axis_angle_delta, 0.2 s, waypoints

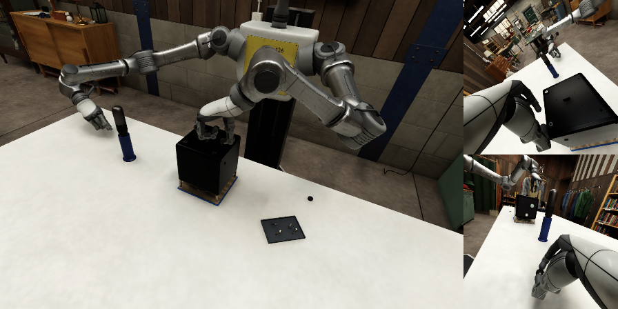R 543 -538 21, -23 42 -88, 57 79 23, 3, tips 17 37 122, 19 65 123, 7 48 70, -11 45 63. L 656 35 232, 0 0 -100, -25 97 0, 15, tips 16 -29 122, 18 -73 124, 7 -47 80, -11 -43 71. Base. Camera 1117 276 599, -73 -30 -62, -43 90 7

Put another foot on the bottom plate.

right position: 0.1 -0.1 0.4; rotation: 0.16 -0.88 0.45 13.3; gripper: 0.0; thumb: 0.0 0.5 -0.2; index: 0.0 -0.3 -0.1; middle: 0.0 0.0 0.0; ring: 0.0 0.0 0.0
left position: 0.0 0.0 0.0; gripper: 1.5; thumb: 0.0 0.0 0.0; middle: 0.0 0.0 0.0; ring: 0.0 0.0 0.0
base: 0.0 0.0 0.0
